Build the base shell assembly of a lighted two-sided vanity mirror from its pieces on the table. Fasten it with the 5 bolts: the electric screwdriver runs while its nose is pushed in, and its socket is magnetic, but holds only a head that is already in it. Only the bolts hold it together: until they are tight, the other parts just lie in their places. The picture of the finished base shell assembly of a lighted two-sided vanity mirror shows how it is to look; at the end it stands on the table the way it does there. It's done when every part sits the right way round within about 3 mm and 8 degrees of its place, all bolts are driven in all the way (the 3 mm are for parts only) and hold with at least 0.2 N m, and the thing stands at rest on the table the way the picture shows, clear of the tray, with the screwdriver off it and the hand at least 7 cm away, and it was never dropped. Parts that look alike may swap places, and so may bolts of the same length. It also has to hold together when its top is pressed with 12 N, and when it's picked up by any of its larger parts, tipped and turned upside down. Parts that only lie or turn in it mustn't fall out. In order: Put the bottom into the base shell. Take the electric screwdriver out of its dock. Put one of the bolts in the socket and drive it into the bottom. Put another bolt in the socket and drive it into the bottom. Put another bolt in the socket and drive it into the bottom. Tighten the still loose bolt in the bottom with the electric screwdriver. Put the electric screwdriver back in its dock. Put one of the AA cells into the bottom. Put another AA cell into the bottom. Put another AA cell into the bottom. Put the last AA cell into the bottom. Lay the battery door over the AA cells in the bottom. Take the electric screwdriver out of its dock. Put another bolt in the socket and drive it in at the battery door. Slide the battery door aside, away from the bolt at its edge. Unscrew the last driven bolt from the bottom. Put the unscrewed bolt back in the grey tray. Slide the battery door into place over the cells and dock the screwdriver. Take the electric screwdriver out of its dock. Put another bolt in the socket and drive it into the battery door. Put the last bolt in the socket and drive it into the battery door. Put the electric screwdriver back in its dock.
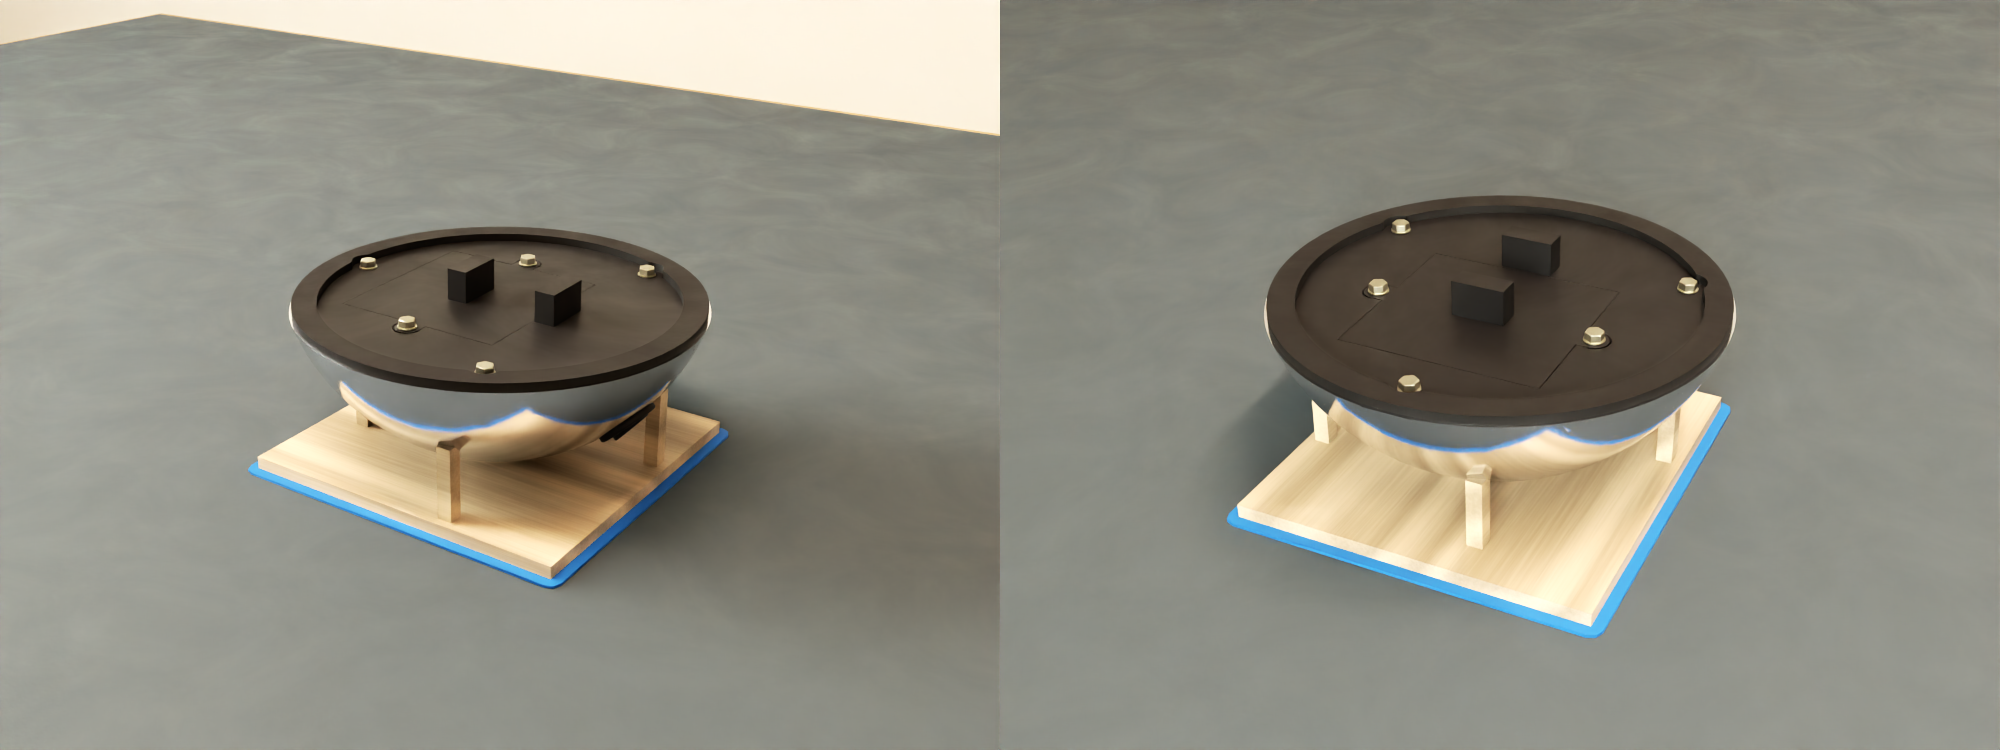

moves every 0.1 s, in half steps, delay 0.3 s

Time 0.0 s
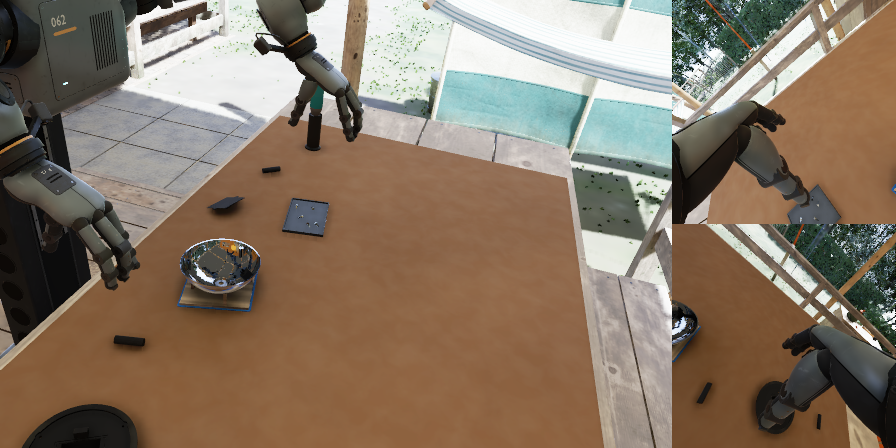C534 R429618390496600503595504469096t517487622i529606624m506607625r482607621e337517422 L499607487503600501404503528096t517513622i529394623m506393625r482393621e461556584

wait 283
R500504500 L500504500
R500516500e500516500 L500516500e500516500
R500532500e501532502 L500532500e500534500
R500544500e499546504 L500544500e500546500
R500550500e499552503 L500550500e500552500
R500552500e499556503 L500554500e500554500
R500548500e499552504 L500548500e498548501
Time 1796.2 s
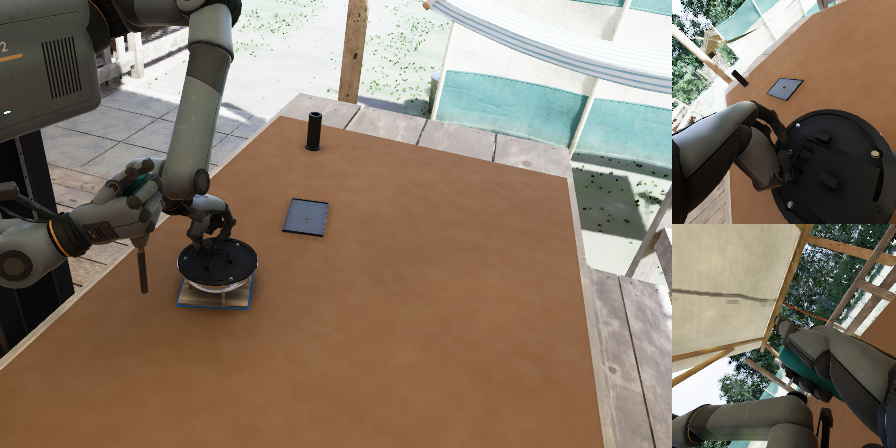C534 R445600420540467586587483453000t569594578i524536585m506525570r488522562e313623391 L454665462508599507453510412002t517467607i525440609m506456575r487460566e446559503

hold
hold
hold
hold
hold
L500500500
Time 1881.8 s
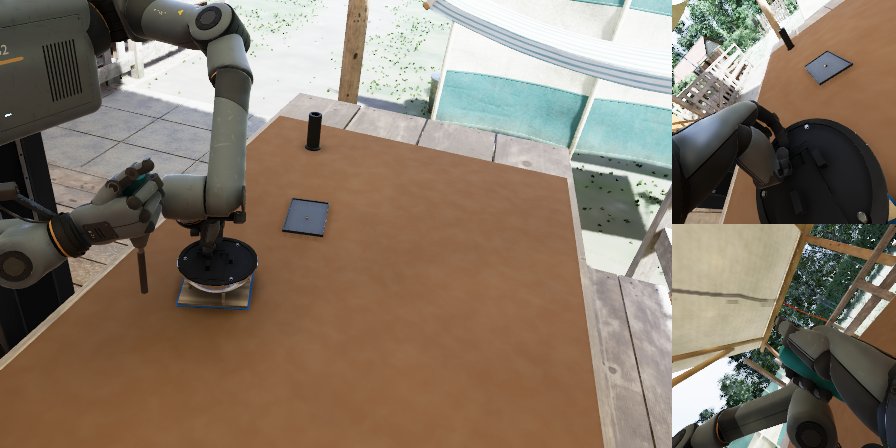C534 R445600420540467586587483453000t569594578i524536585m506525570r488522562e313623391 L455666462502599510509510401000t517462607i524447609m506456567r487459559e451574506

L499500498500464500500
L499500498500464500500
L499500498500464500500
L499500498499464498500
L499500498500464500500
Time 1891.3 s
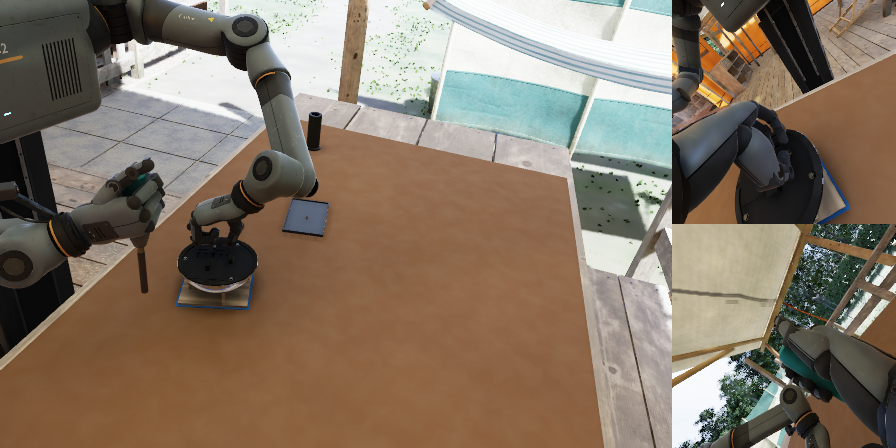C534 R445600420540467586587483453000t569594578i524536585m506525570r488522562e313623391 L455664464490599504600510499003t517468607i525440609m506456575r487460566e459583531

L498500501502536499500
L498500501500536500500
L498498501500538500500
L498498501500538500500
L498500501499536498500
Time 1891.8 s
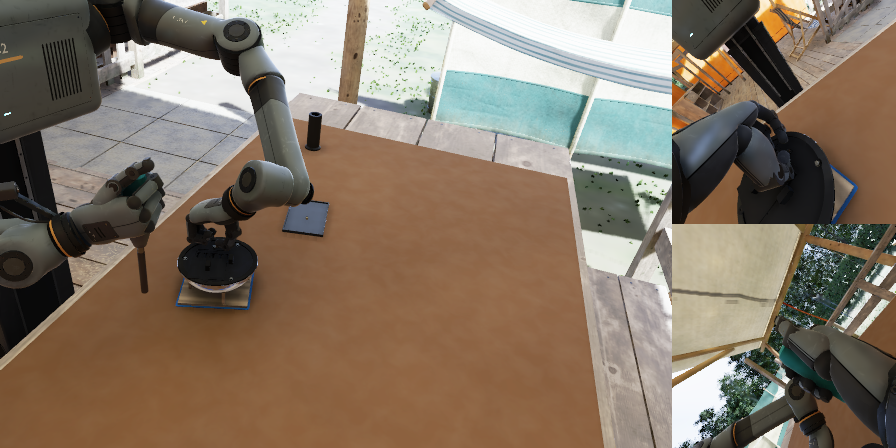C534 R445600420540467586587483453000t569594578i524536585m506525570r488522562e313623391 L456664464492599507592510462003t517468607i525440609m506456575r487460566e457583521

L498500501499536498500
L496498501500536500500
L494498502502536499500
L494498502500536500500
L495498504500536500500e491480482
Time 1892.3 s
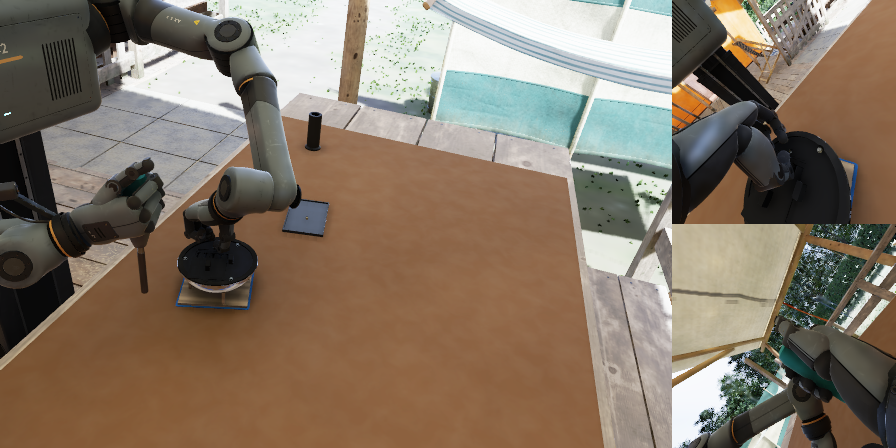C534 R445600420539467586587483453000t569594578i524536585m506525570r488522562e313623391 L456664463495600508575509435003t517468607i525440609m506456575r487460566e455581515

Re501500502 L495498504500536500500
L496498501499536498500
L497500503500536500500
L497496503500536500500
L494500506500536500500
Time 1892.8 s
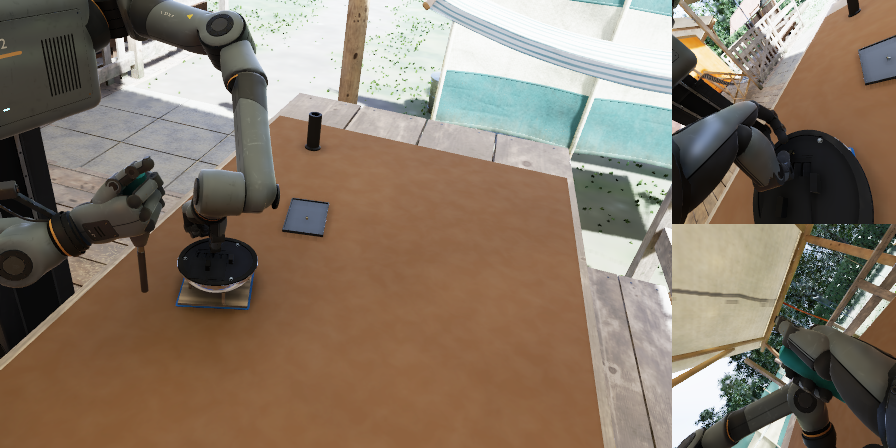C534 R444600420539467586587483454000t569594578i524536585m506525570r488522562e313623391 L454664462498599510546510412003t517468607i525440609m506456575r487460566e453578510

L496498506500536500500e492476490
Re501498497 L498498505502536499500
L498498505502538499500
L499498504499538498500
L499500509500536500500
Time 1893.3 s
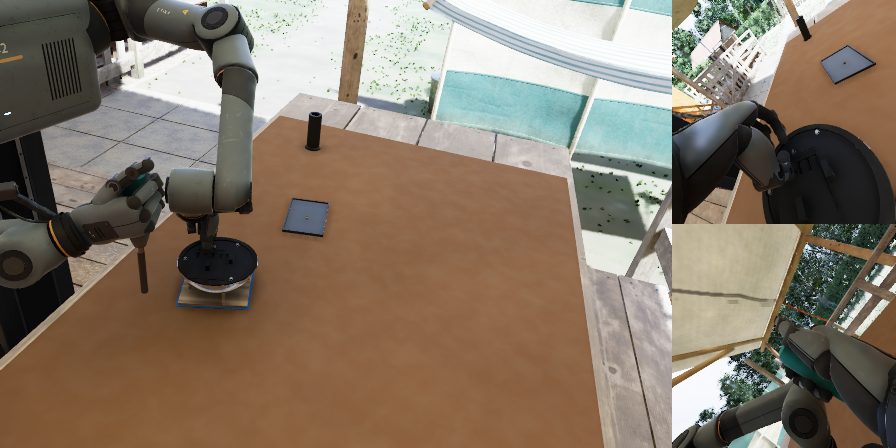C534 R445600420539467586587483453000t569594578i524536585m506525570r488522562e313624391 L453663463501600510517509402003t517468607i525440609m506456575r487460566e452573508

L500498506500536500500
L500498506500536500500
L500500506500536500500
L501498504500536500500
L503498503500534500500
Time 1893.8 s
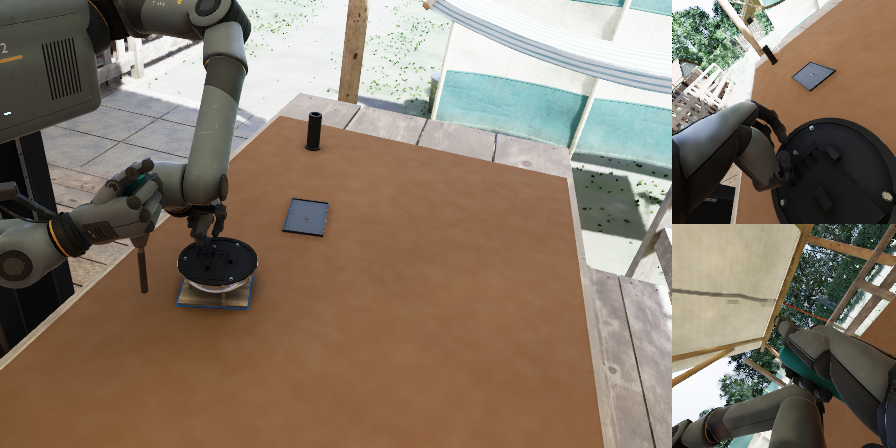C534 R445600420539467586587483453000t569594578i524536585m506525570r488522562e313623391 L453663463505599509482510402003t517468607i525440609m506456575r487460566e450567507

L503498503500522500500
L501500502
hold
hold
hold
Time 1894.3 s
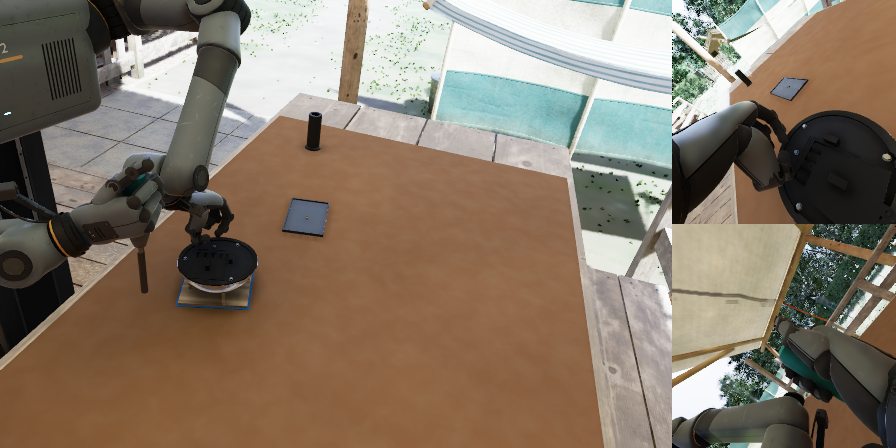C534 R445600420539467586587483453000t569594578i524536585m506525570r488522562e313623391 L453663464507599507453510412003t517468607i525440609m506456575r487460566e450563508

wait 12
L501500497
L504504492
L507506489
L506506487497500499500
L504506492
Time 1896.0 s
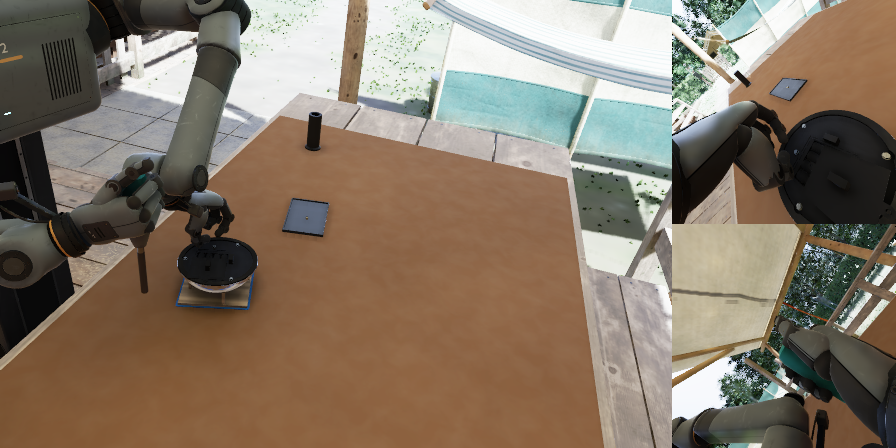C534 R445600420539467586587483453000t569594578i524536585m506525570r488522562e313623391 L453663463507599507453510412003t517468607i525440609m506456575r487460566e450563508

L501506497
L500504500
L500504500
hold
L499502503
